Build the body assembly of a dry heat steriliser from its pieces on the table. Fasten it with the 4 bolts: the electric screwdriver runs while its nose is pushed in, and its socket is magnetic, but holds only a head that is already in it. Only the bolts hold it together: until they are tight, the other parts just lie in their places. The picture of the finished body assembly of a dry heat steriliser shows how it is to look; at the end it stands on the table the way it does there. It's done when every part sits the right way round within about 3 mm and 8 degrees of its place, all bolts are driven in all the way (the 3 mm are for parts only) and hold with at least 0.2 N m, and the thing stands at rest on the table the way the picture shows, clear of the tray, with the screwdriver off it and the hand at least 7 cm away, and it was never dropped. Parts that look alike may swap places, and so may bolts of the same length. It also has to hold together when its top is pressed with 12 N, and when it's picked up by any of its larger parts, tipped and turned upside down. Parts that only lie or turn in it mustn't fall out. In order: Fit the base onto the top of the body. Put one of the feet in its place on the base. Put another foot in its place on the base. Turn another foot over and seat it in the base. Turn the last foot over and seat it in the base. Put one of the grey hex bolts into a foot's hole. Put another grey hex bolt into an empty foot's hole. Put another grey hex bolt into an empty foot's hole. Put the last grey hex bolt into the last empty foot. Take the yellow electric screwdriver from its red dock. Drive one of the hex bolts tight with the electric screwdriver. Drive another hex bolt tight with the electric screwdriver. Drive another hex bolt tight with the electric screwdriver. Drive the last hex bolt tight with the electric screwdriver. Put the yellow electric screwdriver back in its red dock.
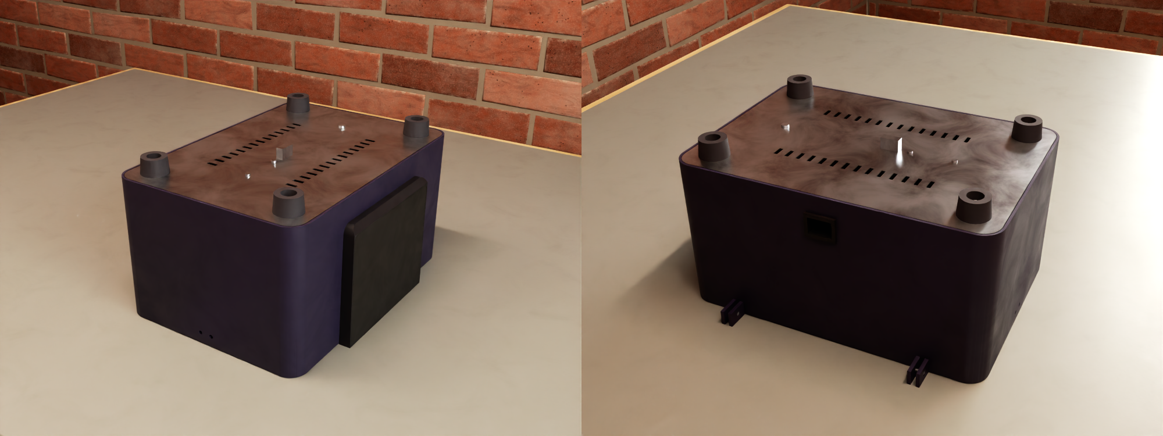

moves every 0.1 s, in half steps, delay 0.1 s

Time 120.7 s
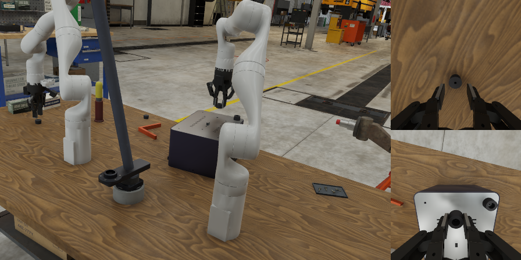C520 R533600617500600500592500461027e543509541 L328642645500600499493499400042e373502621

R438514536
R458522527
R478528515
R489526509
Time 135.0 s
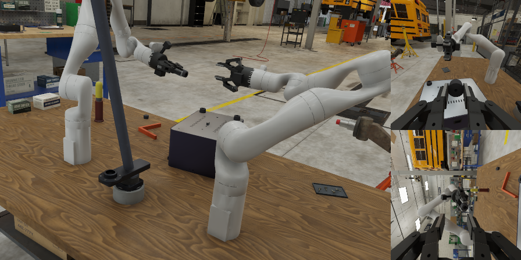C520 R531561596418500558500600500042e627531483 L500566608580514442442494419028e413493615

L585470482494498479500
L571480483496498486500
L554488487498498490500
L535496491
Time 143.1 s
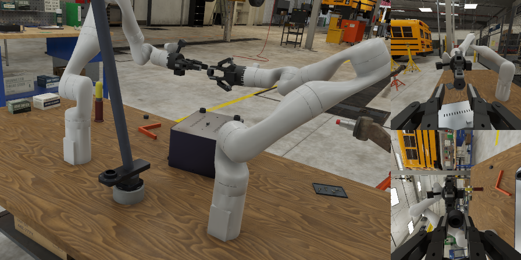C520 R524565596419514557511599491027e619519485 L512561608582501443443499418043e416496620

R474532475478498470500 L455530551509500514500
R473532476480498469500 L453542560515502522500
R474532475480500469500 L453552568519502527500e500496494
R476532473478500467500 L452558572520500531500
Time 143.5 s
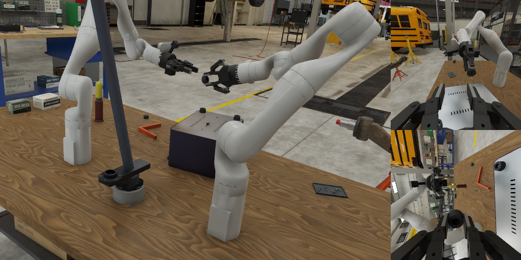C520 R519571591425539553531592477027e599499484 L502569620580518443442500418043e414496620

R476534473478500467500 L451564574522500533500
R476534473478500467500 L449564575523500534500
R476534473478500467500 L449564575523500534500
R476532473478500467500 L452564572522500533500
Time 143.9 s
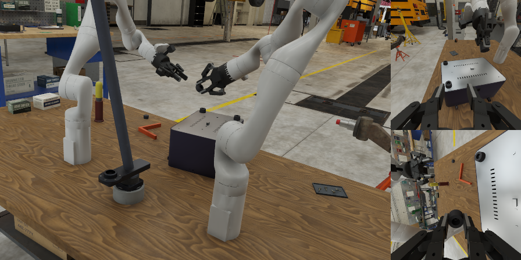C520 R513579585436563545551578463027e575485484 L491583636573545449443499418043e414496620

R476530473480500469500 L452566572522500533500
R477528474480500469500e408476504 L452564570522502533500
R479528476480500471500 L452560570523502531500
R479526476480500471500e431490511 L453558568522500530500
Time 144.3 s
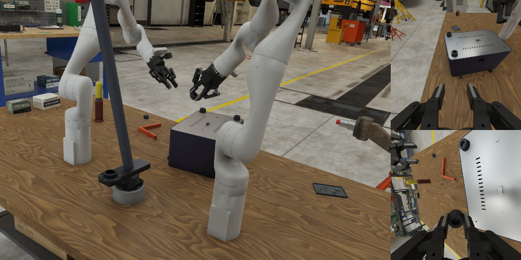C520 R509585580451580534565560453027e558481485 L481596651560567457443499418043e417498622

R477528474481500470500 L454556564520500529500
R476524476483500471500e447496517 L457554564520500531500
R477528474483500471500 L457556566520500531500
R479528473481500470500e452504533 L456560568522500530500
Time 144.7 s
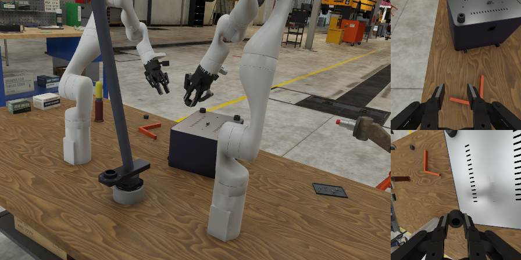C520 R504590574468592522575539446027e547480489 L472607665545583468443499418043e422501624

R476530473480500469500 L448566574523500531500e542520510
R474532475480500469500 L449564575523500534500
R476534476478500470500 L448564577523500534500
R480536477481500473500 L448562574523500534500
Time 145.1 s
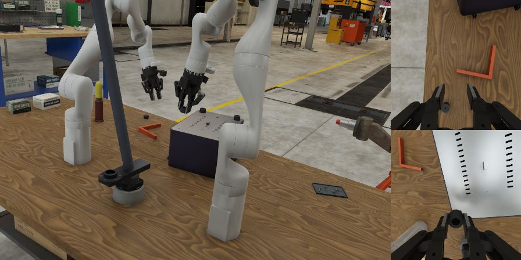C520 R499596569488599509580514442027e539482499 L461620681524595482443499418043e430506627

R485540481486500480500 L450560571522500533500
R488540487491498486500 L461558562520502529500
R493536493494500492500 L468560552517502523500
R496528496 L479558535514500518500
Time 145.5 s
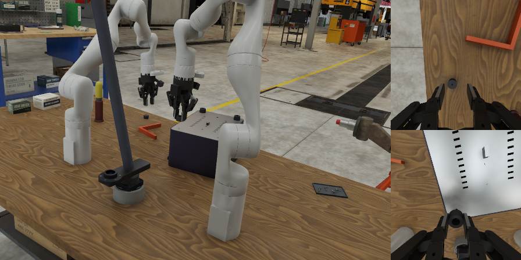C520 R497604567500600501581501442027e533486508 L451633694505600495443499418043e438513631

R500520497 L490548520509500511500
R501512499 L498536509
L500524503
L503514500
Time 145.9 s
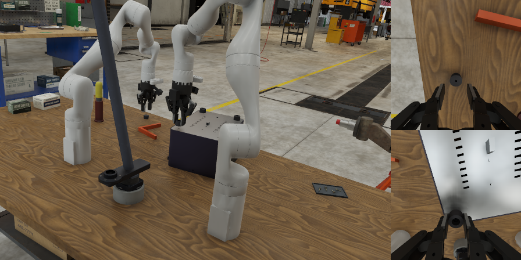C520 R497607566500600500581500442027e533486509 L450641697500600499443499418043e441517633

L501506499
hold
hold
hold
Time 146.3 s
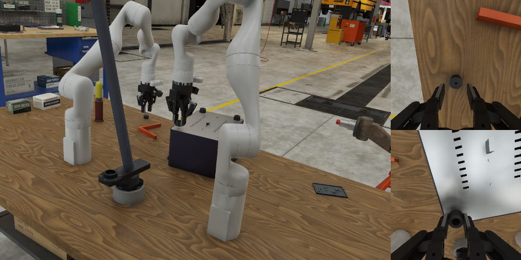C520 R497607566500600500581500442027e533486509 L450642697500600499443499418043e441518634

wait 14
R500502500
R500506500
R500512500
R501514499
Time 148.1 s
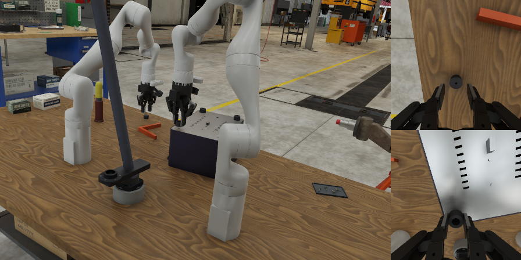C520 R497608566500600500581500442027e532487510 L450642697500600499443499418043e441518633

R500512500
R500508500
R500506500
R501504499500500500515
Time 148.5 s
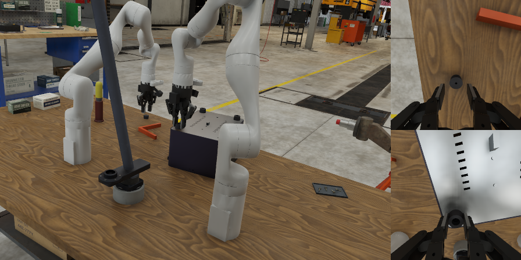C520 R497610566500600500581500442027e532487510 L450642697500600499443499418043e441518633

hold
hold
hold
hold
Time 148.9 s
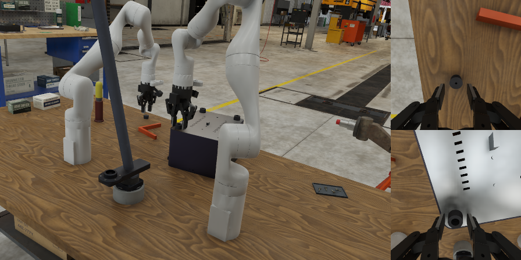C520 R497610566500600500581500442042e532487510 L450642697500600499443499418043e441518633

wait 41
L500504500
L500510500
L499520499
L497524500e510514506
L499524501
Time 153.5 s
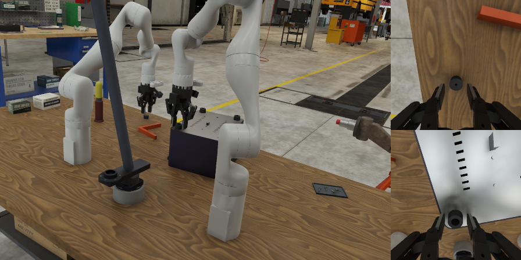C520 R497610566500600500581500442042e532487510 L450644697500600499443499418043e442519635

L500520500
L500512500
L500506500
hold
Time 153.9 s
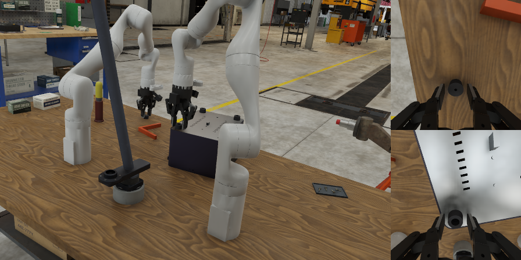C520 R497610566500600500581500442042e532487510 L449648697500600499443499418043e443521635

L500502500
L500500500500500500472
hold
hold
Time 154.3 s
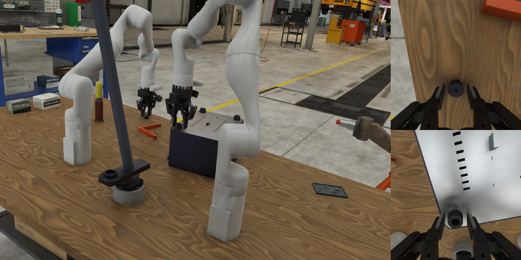C520 R497610566500600500581500442042e532487510 L450648697500600499443499418035e443521635

hold
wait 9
R500496500 L500496500
R500490500 L500490500
R499480501 L500476500
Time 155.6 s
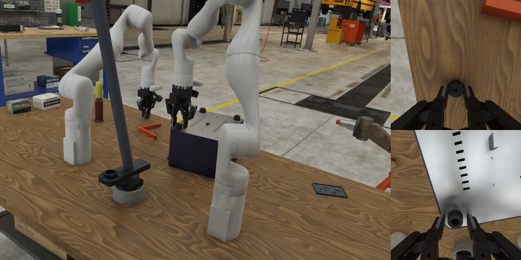C520 R497610566500600500581500442042e532487510 L449648697500600499443499418027e442521635

R500472500 L500466500
R501462501501500501500 L505456497499500499500
R504456504503500505500 L511452488496500496500
R510458506506498511500 L521446473491500489500
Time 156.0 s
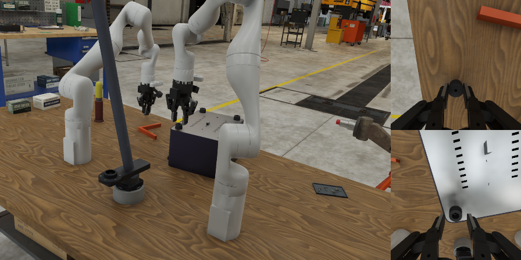C520 R497603566499600501581502442042e534485506 L450640697501600498443499418027e441516632

R516462512511500515500 L530442457488500484500
R521466516514500520500 L543442442483500477500
R525468520516500527500 L551440433481500473500
R528470522519500530500 L551444430478500470500e462470485
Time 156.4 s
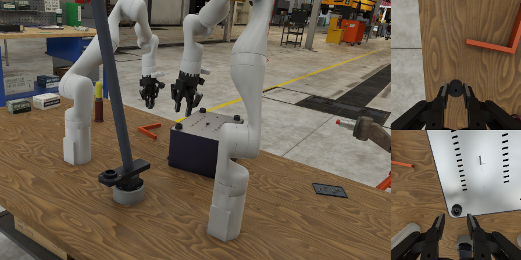C520 R501596569487599510580516443042e541481495 L457628687514599490443499418027e434508628

R528470522520500531500e541488448 L548446430478500470500
R527472521520500529500e544492456 L547448432480500471500
R528474520519500527500 L546450433481500473500
R525476520519500527500e541500472 L547450435481500473500
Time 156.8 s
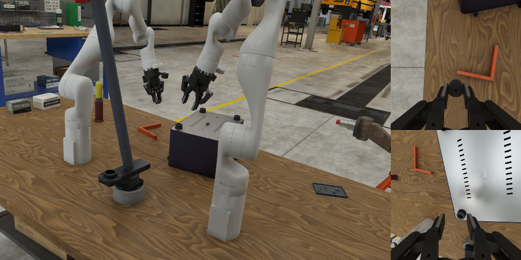C520 R506590573468592523575540447042e548479486 L468616672533591476443499418027e427503625

R525476520517500529500 L546452436481500473500
R525476520517500529500e553506485 L547450438481500473500
R527474521517500529500e566510489 L548446433480500471500
R530472521519500530500e580516491 L551440430480500471500
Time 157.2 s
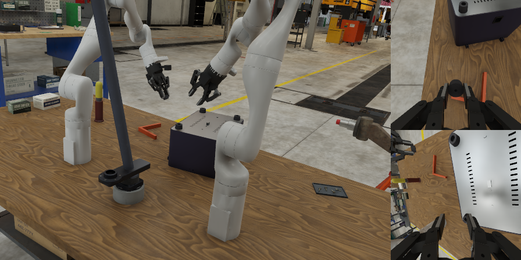C520 R512584577452580535565560454042e558480482 L477606659549580465443500418027e421499622

R531468522520500531500 L552438429478500470500
R533468524522500533500 L552438426478500470500
R530468524521498534500 L549440426477500469500
R530468524521500534500e618550500 L553440424478500467500
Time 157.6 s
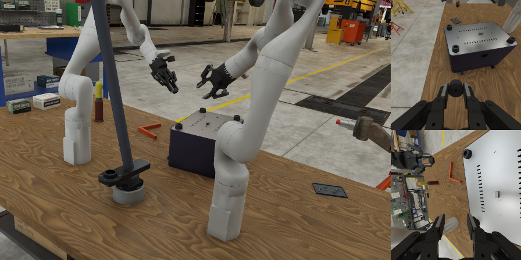C520 R518578582437563545551578464042e576485480 L488593644564562455442499418027e417496619

R530468524521500534500 L552442426478500467500
R531468522522500533500 L553442424478500467500e497496495
R531468522522498533500 L552440426477500469500
R532468521522498533500 L554436427478500470500
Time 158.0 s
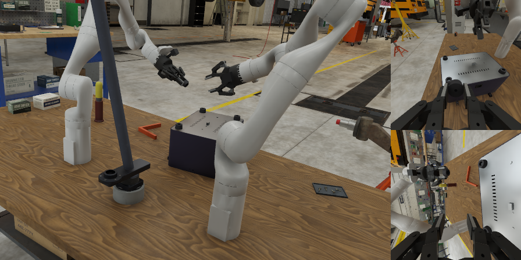C520 R525571586425540553532592477042e599498479 L499580628575539447442500418027e416495618

R532466521522500533500 L552436429478500470500
R531466522522500533500 L551436430480500469500
R524472521519500530500 L548444433480500471500
R515476522516500525500 L549454439483500477500
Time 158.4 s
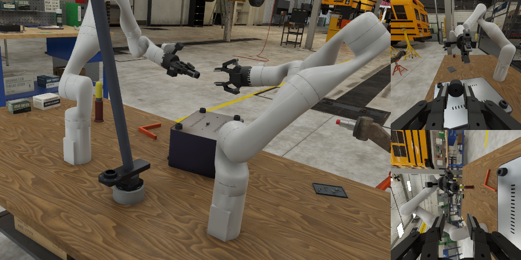C520 R531564591419514557511599492042e618516480 L510567613581514443442500419027e416495618

R501482520511500518500 L544468451486498482500
R494490519506500511500 L536480462492498488500
R489494512503500505500 L524490476495500493500
R491498508 L515496486
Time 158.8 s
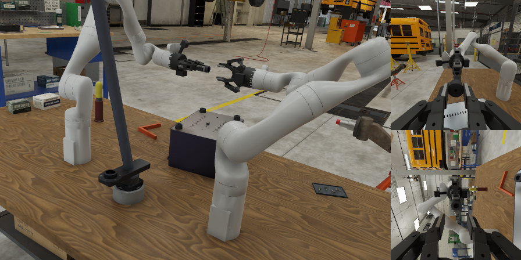C520 R531561595418501557500600499042e623525484 L518561603582500442442500418027e419496619

R495500503 L505500497
hold
L501500499
hold
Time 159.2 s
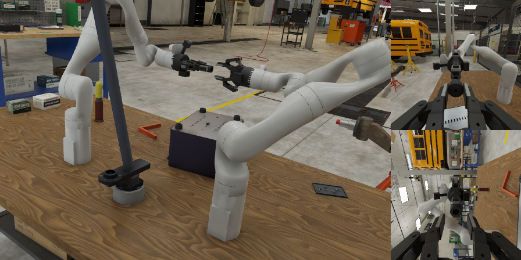C520 R530561596418500557500600499042e624525485 L519560602582500442442499418027e420497619

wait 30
R497500503
R493500505
R488500508
R482498511
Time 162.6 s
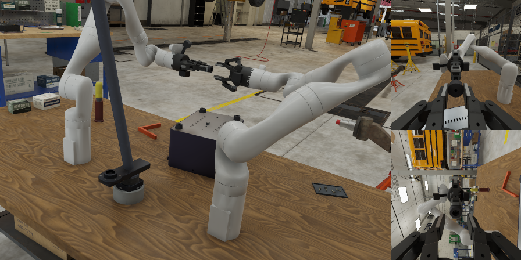C520 R529561597418500557500600499042e623525486 L519560602582500442442499418027e420496619

R478498513
R480500514
R482502511
R486500509
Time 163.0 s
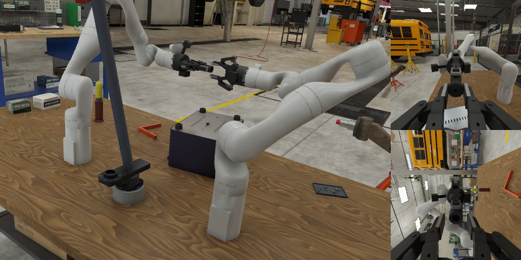C520 R525561599418500557500600499042e623526490 L519560602582500442442499418027e420496619

R492500506
R493498505
hold
hold
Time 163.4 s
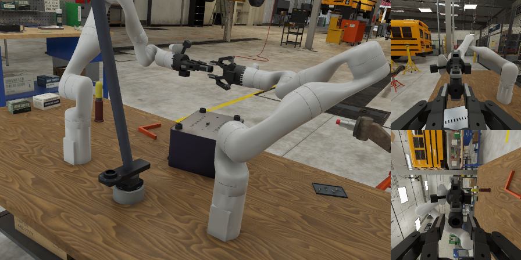C520 R524561600418500557500600499042e623527491 L519560602582500442442499418027e420496619

R500500500501500501473
hold
hold
hold
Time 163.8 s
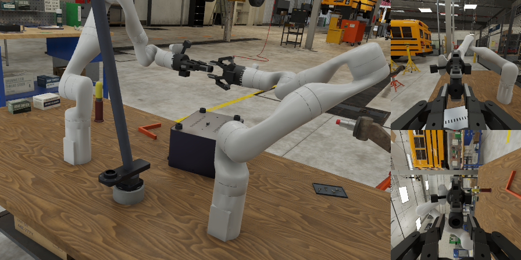C520 R523561600418499557499600500042e623528492 L519560602582500442442499418027e420496619

hold
hold
hold
hold
hold
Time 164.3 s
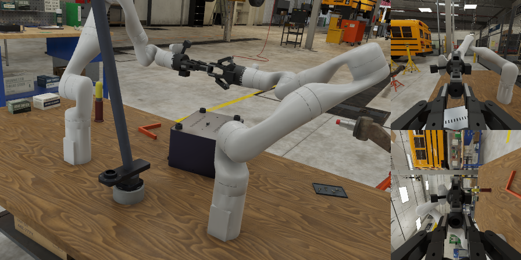C520 R524561600418500557499600500027e623528492 L519560602582500442442499418027e420496619

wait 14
L500500500500500500518
hold
hold
hold
hold
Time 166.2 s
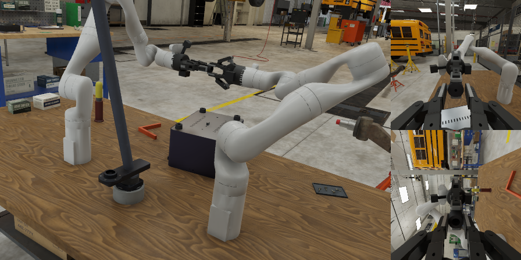C520 R524561600418499557499600500027e623528492 L519560602582500442442499418046e420496619

hold
R501500499 L499500501
R504500498499500499500 L495500503
R507502495 L492500506
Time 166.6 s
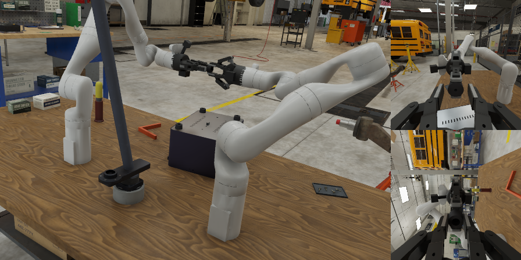C520 R524561600418500557499600499027e623527491 L519560602582500442442499418046e420497619

R509506490497500495500 L484500512
R510512480494500489500 L473500519
R510518471489500482500 L462500525
R511526467485500478500 L455500527500500503511
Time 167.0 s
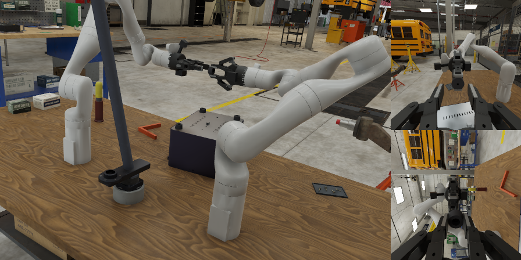C520 R526563596418508557506600495027e619519486 L514560606582500442442499418046e417496620

R508530464481500473500 L448504532499498510500
R506532463480500469500 L444510533498498517500
R505534464478500467500 L441516533497496524500
R505536464478498470500 L437520535498492530500
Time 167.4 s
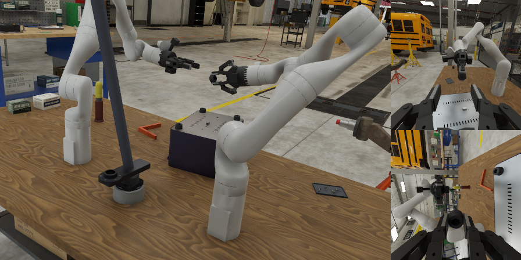C520 R528570589423532555526595481027e602501480 L502562613583508444445492417057e411494616

R503534463478498470500 L434522538496490534500
R506534463478500467500 L433522540497490537500
R505532461478500467500 L431520538497488537500
R506530460478498467500 L431520538497486537500
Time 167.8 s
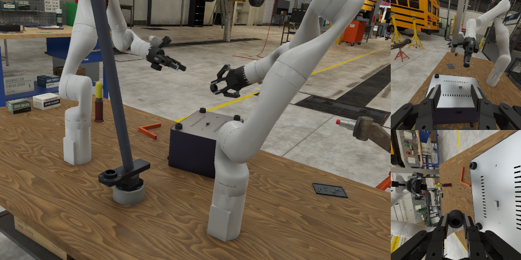C520 R529577581433556548545583467027e582487477 L488567621582528451456477413057e406488608

R506530460478498467500 L431520538496482534500
R508530461478500467500 L431518535498482533500
R506532463478500467500 L431518535498482533500
R506532463478500467500 L430520537499480534500
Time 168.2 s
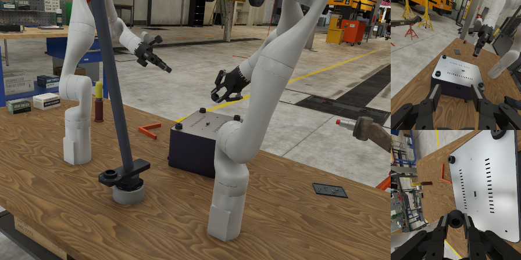C520 R530583572447576537562565456027e565481475 L474571629579546461474467409057e403484599

R505532461478500467500 L428520536498478533500
R506532460480500469500 L428518536499476531500
R506530460477498469500 L427518537500474530500
R506528460477498469500 L429518538502474528500
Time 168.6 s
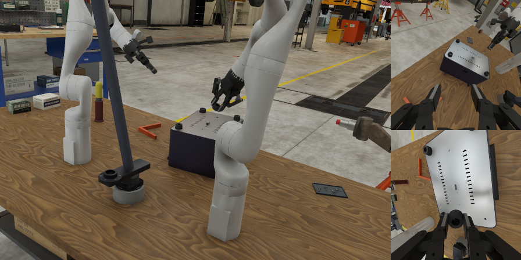C520 R531590564465591524574542447027e555479476 L459575636573563473499463407057e402482592

R506528460478500467500 L427518540500474527500
R506530460478500467500 L429520538502472525500
R508532461480500469500 L429518538503470524500
R506532466481500473500 L429520538503470524500
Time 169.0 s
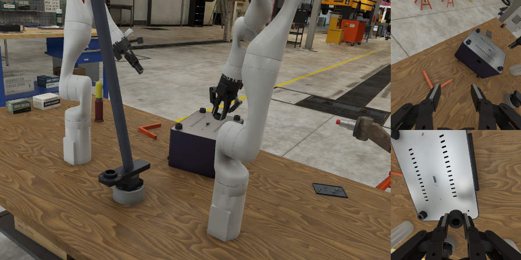C520 R533596556487599509580516443027e552479480 L444579645564576488524465409057e401480586

R504536471486498477500 L429518538504470522500
R504538480489498482500 L429516538507468522500
R501538487492500491500 L429516538507468519500
R498534493496500496500 L429516541508466518500
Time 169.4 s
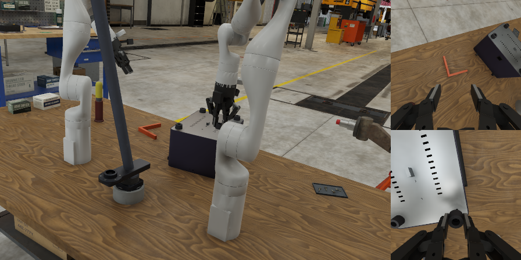C520 R534603551499600501582502442027e552480487 L429582653553585505549474417057e401479581

R498526496 L426518541510466516500
R500514497 L427516540511466515500
R500506500 L427516540509466514500
L430516540512466513500
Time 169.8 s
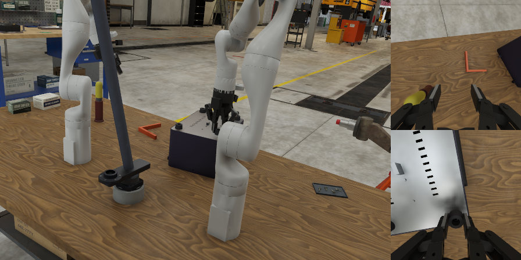C520 R534607551499600500582501442027e553481490 L414586662541589522570485430057e401478578

L429518538513466512500
L430518537513466509500
L437520532513468506500
L448524526513474506500
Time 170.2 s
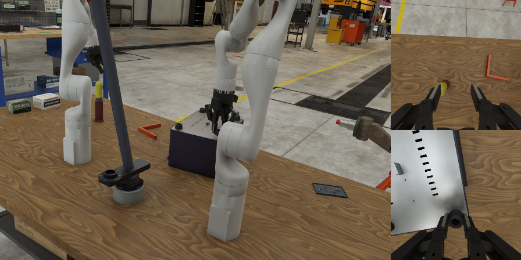C520 R534607551499600500582501442027e553481490 L399590670528588538585495448057e400478577

L464526519509482505500
L478526513506488502500
L491520508
L499514501
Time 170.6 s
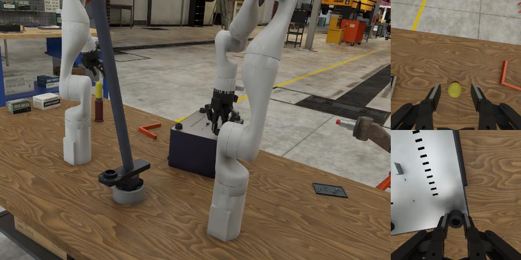C520 R534607551499600500582501442027e553481490 L394595673523587544590499456057e400479580

L503506500
hold
hold
hold
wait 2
